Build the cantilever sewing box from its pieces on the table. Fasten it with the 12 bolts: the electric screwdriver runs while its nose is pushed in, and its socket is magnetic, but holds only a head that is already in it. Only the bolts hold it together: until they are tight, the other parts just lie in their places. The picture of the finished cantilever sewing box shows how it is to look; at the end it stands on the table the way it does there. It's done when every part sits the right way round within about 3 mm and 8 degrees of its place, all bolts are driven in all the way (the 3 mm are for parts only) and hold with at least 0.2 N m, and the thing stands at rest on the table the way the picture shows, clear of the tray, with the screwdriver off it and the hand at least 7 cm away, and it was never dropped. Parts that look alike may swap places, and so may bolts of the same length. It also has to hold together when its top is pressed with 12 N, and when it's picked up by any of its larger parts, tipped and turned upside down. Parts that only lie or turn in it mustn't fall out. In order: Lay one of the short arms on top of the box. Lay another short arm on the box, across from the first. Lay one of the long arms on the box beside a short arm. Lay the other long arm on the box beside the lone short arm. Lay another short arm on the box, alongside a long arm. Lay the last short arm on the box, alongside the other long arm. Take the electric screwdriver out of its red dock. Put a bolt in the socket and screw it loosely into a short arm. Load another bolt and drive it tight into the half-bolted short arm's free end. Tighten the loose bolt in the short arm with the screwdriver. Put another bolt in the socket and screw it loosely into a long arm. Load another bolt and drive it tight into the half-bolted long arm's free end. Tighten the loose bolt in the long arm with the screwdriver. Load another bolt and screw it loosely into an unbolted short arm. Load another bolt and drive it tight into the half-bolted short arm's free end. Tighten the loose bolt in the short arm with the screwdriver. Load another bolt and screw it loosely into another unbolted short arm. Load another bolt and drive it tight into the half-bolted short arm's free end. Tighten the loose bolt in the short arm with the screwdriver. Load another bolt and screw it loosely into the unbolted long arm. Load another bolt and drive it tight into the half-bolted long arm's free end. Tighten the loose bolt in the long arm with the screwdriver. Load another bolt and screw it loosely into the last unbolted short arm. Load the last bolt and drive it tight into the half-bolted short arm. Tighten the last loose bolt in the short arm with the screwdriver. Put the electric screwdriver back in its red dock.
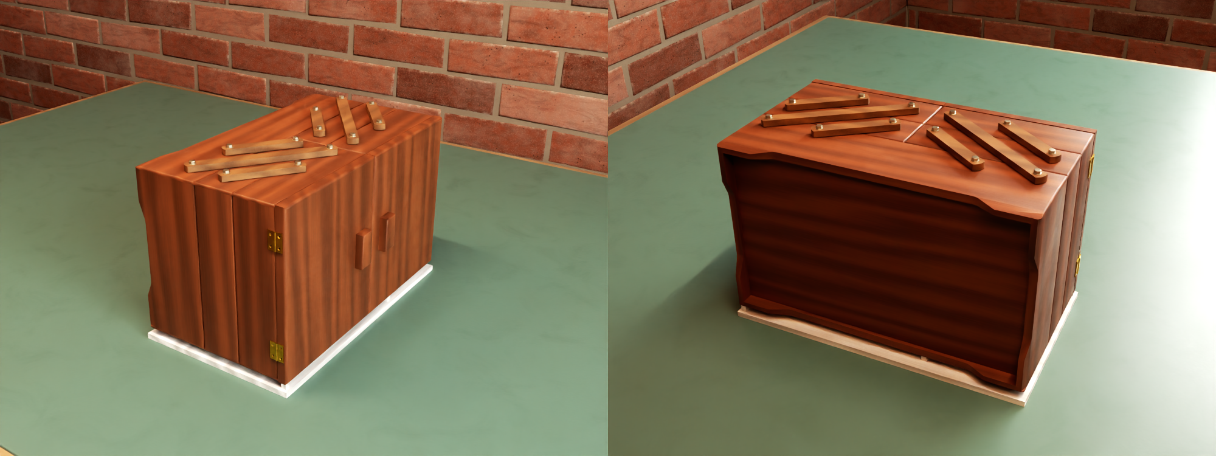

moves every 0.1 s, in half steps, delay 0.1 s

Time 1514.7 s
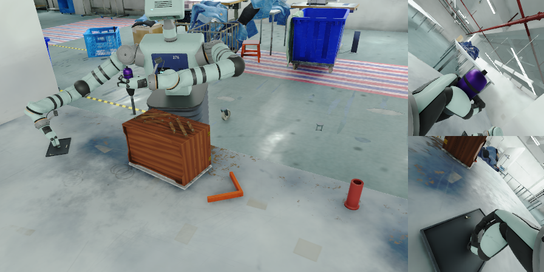C530 R316691565511599511563501423000t515533589i516544591m506537553e331644640 L412598537410494543543497590000t511462597i517473598m505463569e527601573

R489496491500466502500t500503499i500497499 Li504519484
R496496494500476502500t500501500i500499500
R500494498500488502500t500499500i500501500
Li504518486
Rt500498500i500502500
